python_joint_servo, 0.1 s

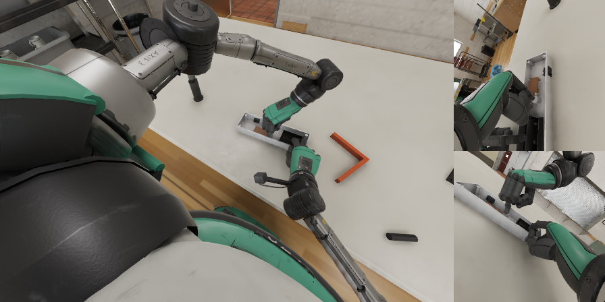R joints 15 26 -60 121 -32 -63 63, 411 25 9, 40 14 -91, 89 17 42, 0, tips 33 78 95, 29 109 121, 5 40 64, -10 38 58, -22 37 55. L joints 96 19 -111 74 -79 104 -1, 466 132 37, -10 -9 -99, 61 -80 2, 0, tips 21 -44 80, 17 -50 125, 6 -44 74, -10 -40 66, -22 -39 59. Torso joints 221. Base. Head 35 54. Camera 121 42 492, 35 34 -87, 57 -82 -9
right.servo_j([0.259, 0.459, -1.042, 2.120, -0.560, -1.097, 1.105])
right.gripper.move(0.000)
right.move_thumb(0.033, 0.078, 0.095)
right.move_index(0.029, 0.109, 0.121)
right.move_middle(0.005, 0.040, 0.064)
right.move_ring(-0.010, 0.038, 0.058)
right.move_little(-0.022, 0.037, 0.055)
left.servo_j([1.674, 0.338, -1.931, 1.300, -1.376, 1.821, -0.014])
left.gripper.move(0.000)
left.move_thumb(0.021, -0.044, 0.080)
left.move_index(0.017, -0.050, 0.125)
left.move_middle(0.006, -0.044, 0.074)
left.move_ring(-0.010, -0.040, 0.066)
left.move_little(-0.022, -0.039, 0.059)
torso.move(0.221)
base.move(0.000, 0.000, 0.000)
head.move(0.617, 0.943)

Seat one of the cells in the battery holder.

right.servo_j([0.262, 0.458, -1.041, 2.125, -0.552, -1.104, 1.098])
right.move_index(0.029, 0.107, 0.122)
right.move_middle(0.005, 0.041, 0.065)
left.servo_j([1.666, 0.337, -1.935, 1.296, -1.378, 1.815, -0.017])
left.move_index(0.015, -0.060, 0.127)
left.move_middle(0.006, -0.043, 0.074)
left.move_ring(-0.010, -0.040, 0.065)
head.move(0.615, 0.943)
